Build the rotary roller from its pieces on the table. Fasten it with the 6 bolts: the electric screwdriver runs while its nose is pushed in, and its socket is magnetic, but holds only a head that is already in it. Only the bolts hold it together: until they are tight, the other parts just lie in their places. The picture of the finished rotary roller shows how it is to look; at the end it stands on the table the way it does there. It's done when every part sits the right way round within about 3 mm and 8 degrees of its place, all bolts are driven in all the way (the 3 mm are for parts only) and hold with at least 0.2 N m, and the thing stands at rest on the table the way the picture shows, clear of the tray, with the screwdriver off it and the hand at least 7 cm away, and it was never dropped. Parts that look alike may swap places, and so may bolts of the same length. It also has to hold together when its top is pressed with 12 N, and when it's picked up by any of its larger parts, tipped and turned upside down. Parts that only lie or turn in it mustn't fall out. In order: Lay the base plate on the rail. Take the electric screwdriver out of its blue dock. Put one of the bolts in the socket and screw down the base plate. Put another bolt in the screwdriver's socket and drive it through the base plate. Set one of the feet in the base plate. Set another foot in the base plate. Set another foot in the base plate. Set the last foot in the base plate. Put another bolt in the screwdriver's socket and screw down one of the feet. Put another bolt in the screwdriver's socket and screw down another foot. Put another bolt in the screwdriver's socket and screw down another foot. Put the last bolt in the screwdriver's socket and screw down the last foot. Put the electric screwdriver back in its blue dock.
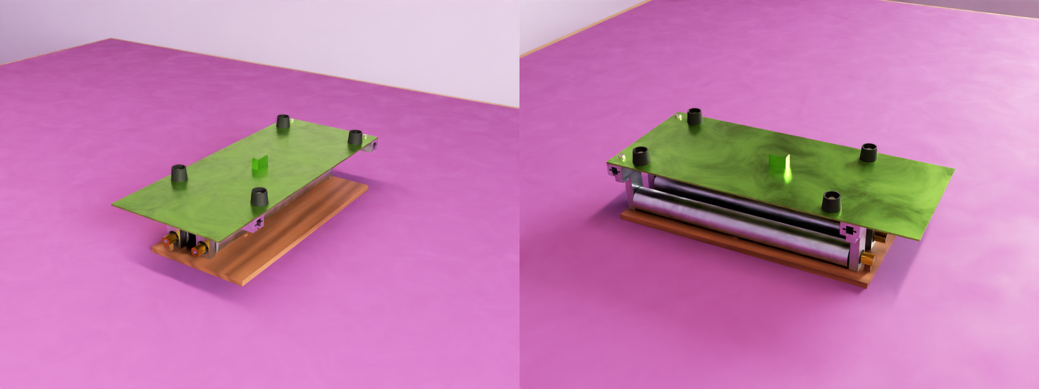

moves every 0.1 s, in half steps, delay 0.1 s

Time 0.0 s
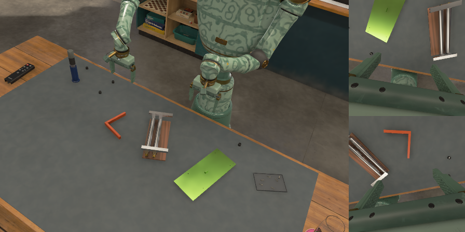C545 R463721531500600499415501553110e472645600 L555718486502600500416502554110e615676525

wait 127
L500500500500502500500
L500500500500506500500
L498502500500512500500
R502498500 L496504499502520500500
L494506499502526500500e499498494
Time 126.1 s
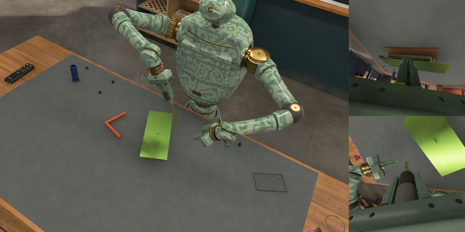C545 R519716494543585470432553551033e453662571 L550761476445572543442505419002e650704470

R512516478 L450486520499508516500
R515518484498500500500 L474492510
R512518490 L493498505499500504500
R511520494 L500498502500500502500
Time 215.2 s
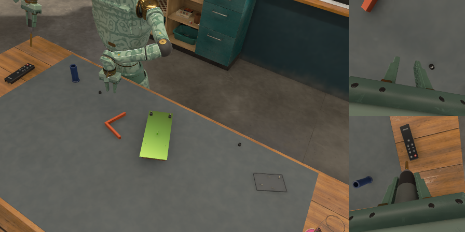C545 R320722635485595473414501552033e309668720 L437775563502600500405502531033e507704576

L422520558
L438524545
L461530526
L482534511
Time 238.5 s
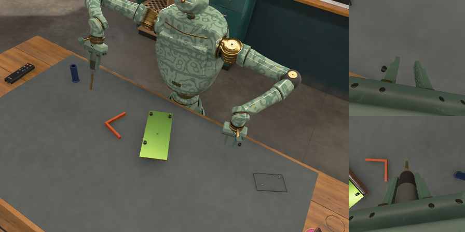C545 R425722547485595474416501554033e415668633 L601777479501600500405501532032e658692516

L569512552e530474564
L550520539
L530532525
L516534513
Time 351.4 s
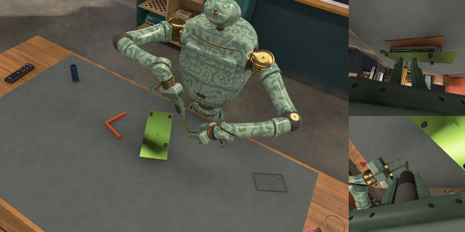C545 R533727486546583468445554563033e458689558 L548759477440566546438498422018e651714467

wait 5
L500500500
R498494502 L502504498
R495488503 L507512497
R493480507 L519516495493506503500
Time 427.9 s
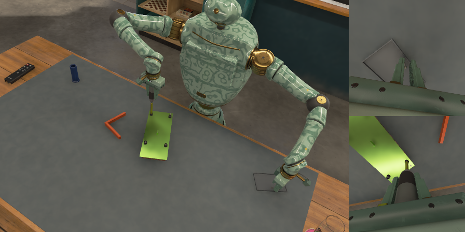C545 R500740521502600501416501554033e453669576 L652787424501600501423501436013e681700483

hold
R500508502
hold
hold
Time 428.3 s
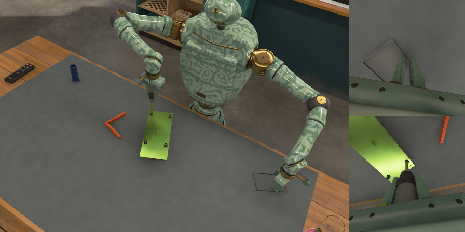C545 R500741521502600500416501554033e453669576 L652787424501600501423501436013e681700483

hold
hold
L497502504500502500500
R500508500 L495504507
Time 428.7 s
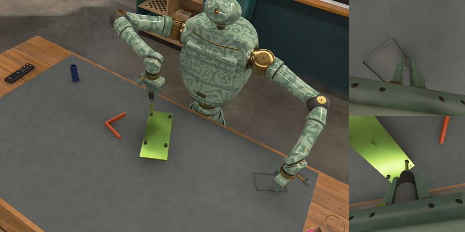C545 R500741521502600500416501554033e453669576 L652787424501600501423501437013e681700483

L492504509
L492502509
L492502511500502500500
L492502509
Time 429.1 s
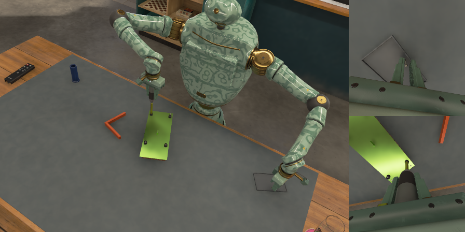C545 R500741521502600501416501554033e453669576 L650788426501600501422501437013e682701483

R500508502 L492502509500502500500
L492502509
L493502507
L493502507500502500500
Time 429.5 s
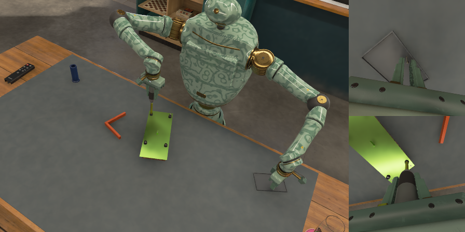C545 R500741521502600500416501554033e453670576 L649788428501600501421501438013e682700484

L493502507
L493502507
L493504507
R502508502 L495508505
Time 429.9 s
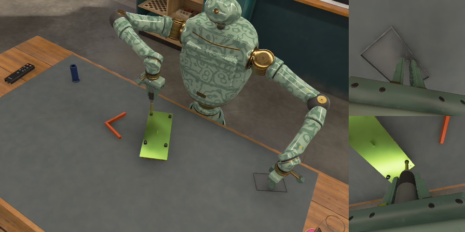C545 R500741521502600500416501554033e452670576 L647789429501600501421501439013e682700484

L497510504
R500508500 L500510502
L500510502
L500508500500502500500
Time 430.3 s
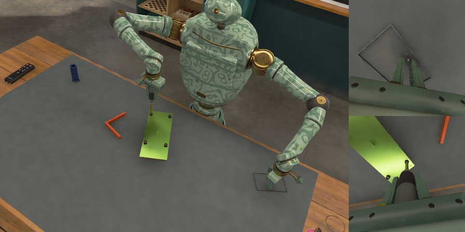C545 R500741521501600501416501554033e453670576 L647791430501600501421502439013e682701484

L500500500500500500500
hold
hold
hold
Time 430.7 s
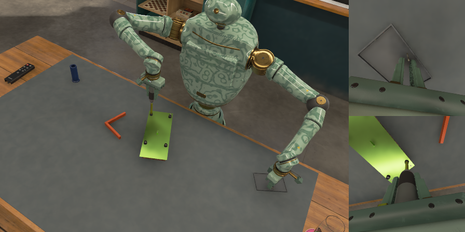C545 R500741521502600501416501554033e453670576 L647791430501600501421502439013e682701484

hold
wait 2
L500500500500502500487
hold
hold
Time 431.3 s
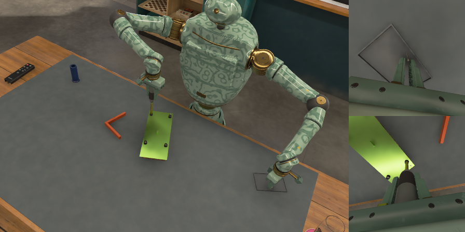C545 R500741521502600500416501554033e453670576 L647791430501600501421501439006e682701484

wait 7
L500498502
L500492510
L501490518
L501494520
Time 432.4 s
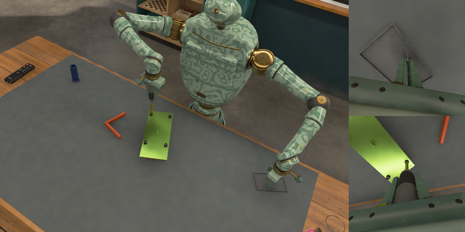C545 R500741521502600501416501554033e453670576 L647790431501600501420501440006e682701484

L501502516
L501508508
L500508502
L498506500
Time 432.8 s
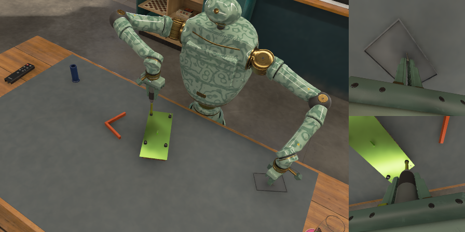C545 R500741521502600501416501554033e453670576 L647791434501600501420502440006e684700486

hold
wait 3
L500500502500500500514
L500500502500500500511
L500500500
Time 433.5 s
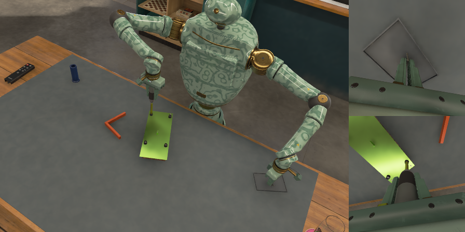C545 R500741521502600501416501554033e453670576 L647791434501600501420502440015e684700485

hold
hold
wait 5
L500496498500496500492
L505484497500490500500
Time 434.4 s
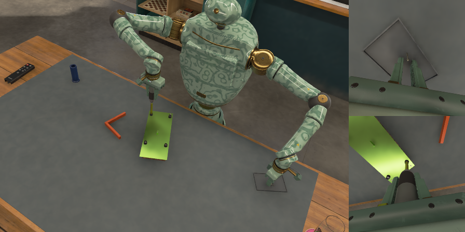C545 R500741521502600501416501554033e453670576 L647791434501600501420502440017e684700485

L511476492500476500500
L523482485500458500500
L528492480500448500500
L523496483500454500500
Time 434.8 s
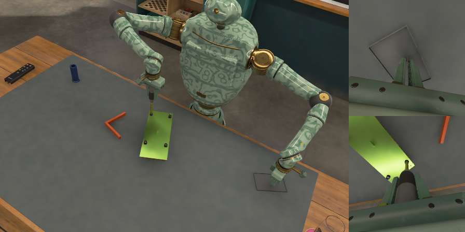C545 R500741521502600500416501554033e453670576 L651787432500600502436501424008e685699486

L514498488500468500500
L507498495500484500500
hold
hold
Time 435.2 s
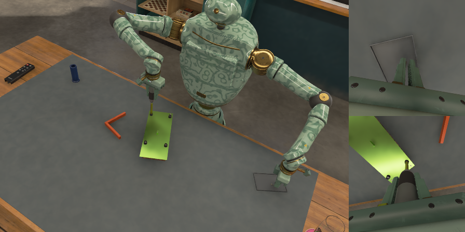C545 R500741521502600501416501554033e453670576 L653787431500600502452501412008e685699486

hold
hold
hold
hold
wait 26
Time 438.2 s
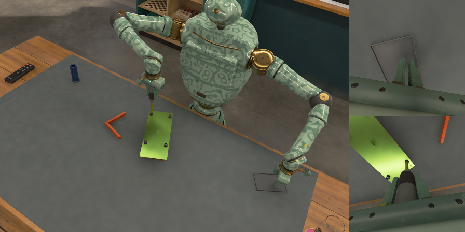C545 R500741521502600501416501554033e453670576 L653787431500600502452501412008e685698486

hold
L498500502
L493502503
L493504505
L493504505
L495506503
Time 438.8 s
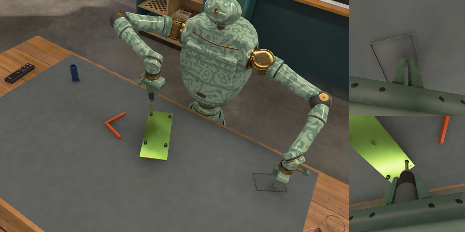C545 R500741521502600501416501554033e453670576 L652788431500600502452501412008e684699486

L498506502
L500508500
L500510498
L500510498
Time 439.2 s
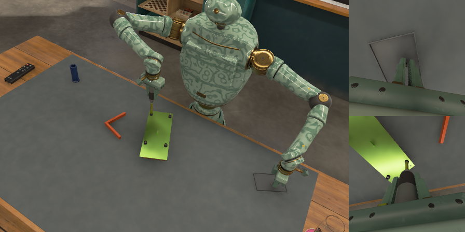C545 R500741521502600501416501554033e453670576 L652789432500600502452501412008e684699486

L500510500
L500510500
L502510500
L500500500
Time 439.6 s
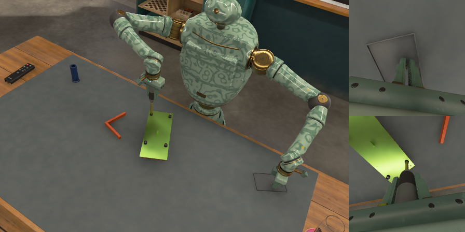C545 R500741521502600500416501554033e453670576 L652791431500600502452501412008e684700485

hold
hold
hold
hold
hold
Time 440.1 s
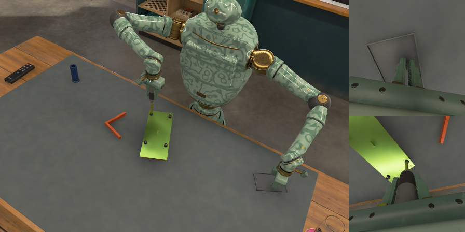C545 R500741521502600500416501554033e453670576 L652791431500600502452501412008e684700485

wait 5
L500500500500500500492
hold
hold
hold
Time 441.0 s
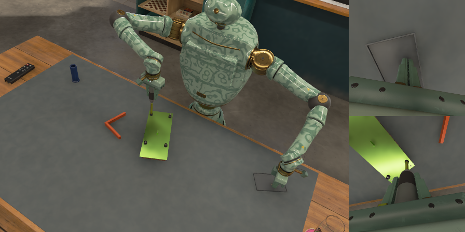C545 R500741521502600500416501554033e453670576 L652791432500600502452501412001e684700485

hold
hold
hold
hold
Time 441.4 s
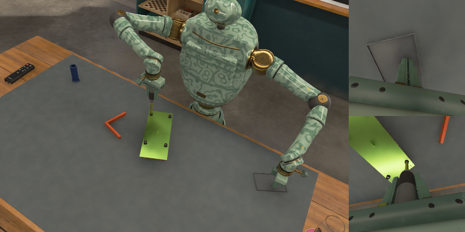C545 R500741521502600501416501554033e453670576 L652791431500600502452501412002e684700485

hold
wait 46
R500502502
R502496502
R502494502
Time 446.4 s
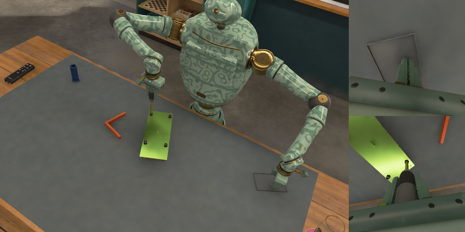C545 R500741521502600500416501554033e453669576 L652791431500600502452502412002e684700485

R502494500 L500498500
R500492500 L500486500
R500488500 L496474501
R502484502 L476466512503500505500
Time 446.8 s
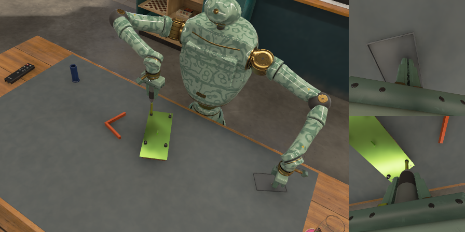C545 R500740521502600501416501554033e453669576 L652789431500600502452501412002e684700486

R502484502 L451462525507502509500
R500478500 L427466537510504514500
R501470496 L412470544513504518500
R508462489497500495500 L404474543515504519500
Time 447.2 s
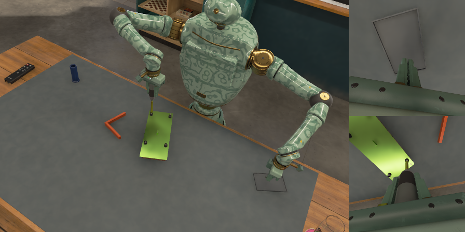C545 R500736521502600500416502554033e453667577 L640782437493600506450502413002e685698486

R516460478493502491500 L403476539515506519500
R521462469490502486500 L399476538515506521500
R526468464488502484500 L398476540513504520500
R529472460487502482500 L396474544513504520500
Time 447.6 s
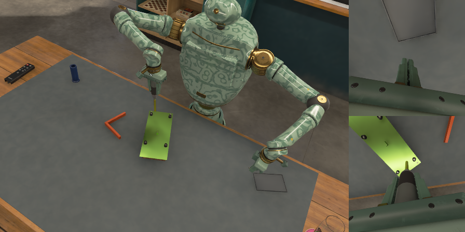C545 R504728516509599495417511555033e454665577 L620777445480596517447504415002e681700483

R529474458487504482500 L396472544513504520500
R529476460488504484500 L398474544513504520500
R530478462488502484500 L400476544513504522500
R530478462487502482500 L402476543513504522500e463514476
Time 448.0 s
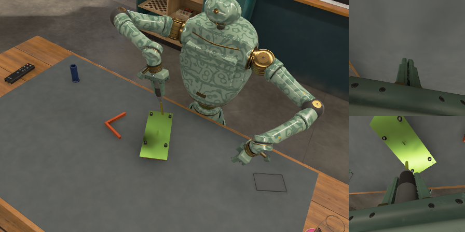C545 R509723507521597487420525555033e454666575 L598773454467591526444504417002e675704478

R530478462487502482500 L400476543513504520500
R530480462489504482500 L398472544511504520500
R530480462488504484500 L400470544511504522500
R528482464486502484500 L398468544511504522500
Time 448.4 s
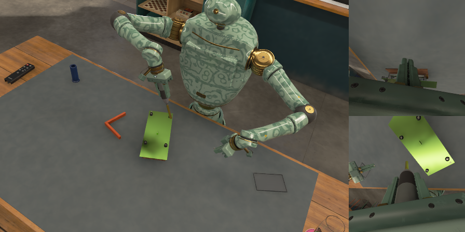C545 R516719499533592478426539554033e455668572 L576768463456583535441502419002e667707473

R528486464486502484500 L395470546513504520500
R524492465489502482500 L398470544511502520500
R524498467490502484500 L409474538511502520500
R525506474493502491500 L428480531507502517500
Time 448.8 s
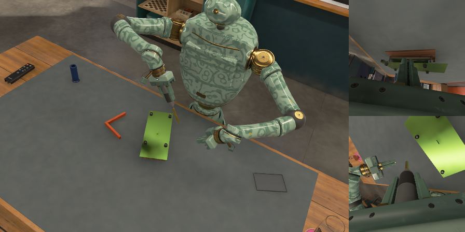C545 R521716491543585471432552551033e455672569 L555762472445572543439500421002e655712469

R524514480497502495500 L450486522506502513500
R521522483498500498500 L474492512
R519524485
R516524486
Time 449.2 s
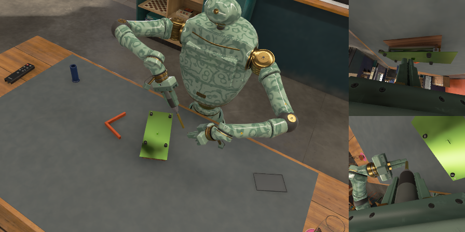C545 R525720487546583469434556550033e456675564 L545759476441566546438499422002e648716468

R516520490
R509512495
L500500502
hold
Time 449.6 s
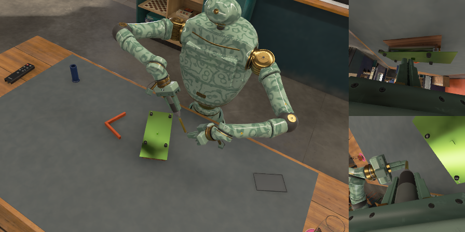C545 R528724485546583468434556550033e458678561 L546759476441566546438498422002e648716468

hold
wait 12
R503498505
R511500510
R514502514
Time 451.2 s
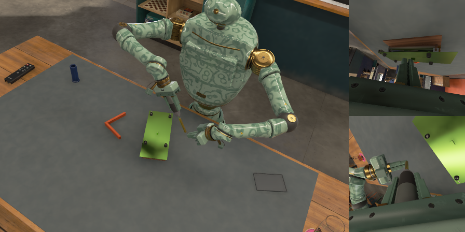C545 R528724485546583468434556550033e458678561 L545759476441566546438498422002e648716468

R511504510
R506504503 L502496500
R504502501
L500498500
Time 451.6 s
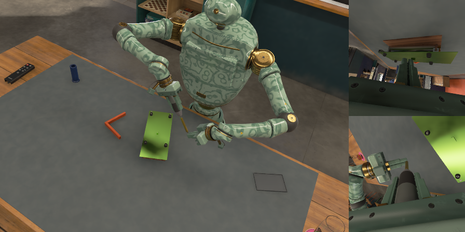C545 R530725486546583468434556550033e458678561 L546759476441566546438498422002e648716468

hold
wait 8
R502500502
R502502500
R504504501
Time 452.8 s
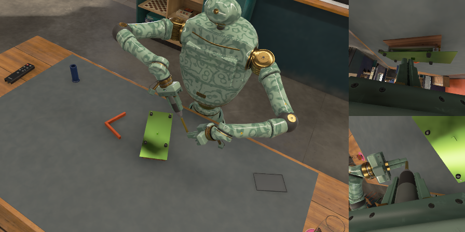C545 R530725486546583468434556550033e458678561 L545759476441566546438498422002e648716468

R504502499498498500500
R504502501489482506500
R504502499479460515500
R502502498472446520500
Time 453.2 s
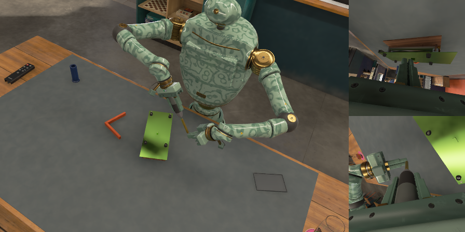C545 R531726486546583468431556545033e458679560 L546760476441567546438499422002e648716468

R502502500470444521500
R504500501470446521500
R504500503475452518500
R504500501493484505500
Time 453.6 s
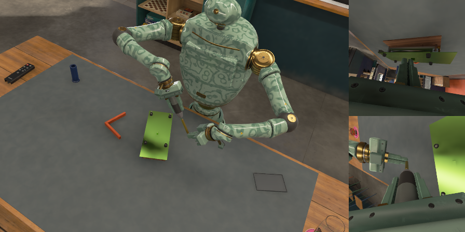C545 R531727487545583469413549504033e458683559 L546760476441567546438499422001e648716468

R502502500514526490500
R502500500526550480500
R502500500530556479500
R500500502530556479500
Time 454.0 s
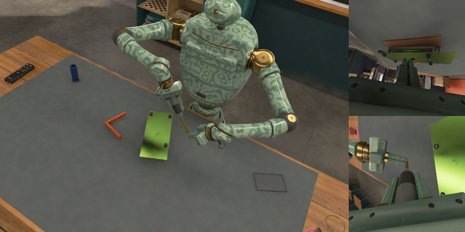C545 R531727487546583468415551514033e458682559 L546760476441567546438499422002e648716468

R500498502530556479500e502474502
R500498502530558477500
R502498500530556479500
R502498500516530488500
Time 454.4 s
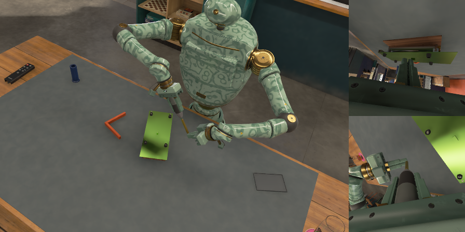C545 R531727486546583468439556556033e458678560 L546760476441566546438499422002e648716468

R502498500500500500500
R502500502493488505500
hold
hold
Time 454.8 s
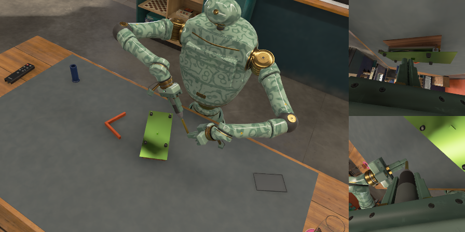C545 R531727486546583468446555564033e459677560 L546759476441567546438499422001e648716468

hold
hold
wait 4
L500500502500500500517
hold
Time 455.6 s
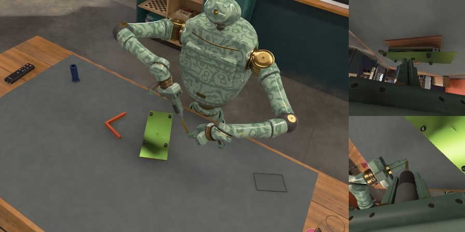C545 R531727486546583468445555563033e458677560 L546759476441566546438499422001e648716468

hold
R500496500
hold
hold
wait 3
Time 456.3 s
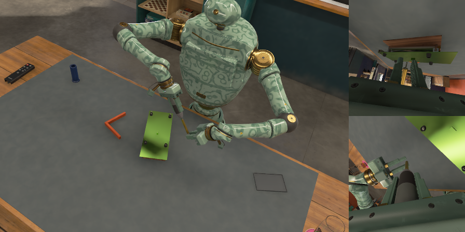C545 R531727486546583468445555563033e459677560 L545760476441566546438499422018e648716468

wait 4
R500496502
R497492504 L504504499
R493488507 L511508496
R490482511 L531498487493500495500
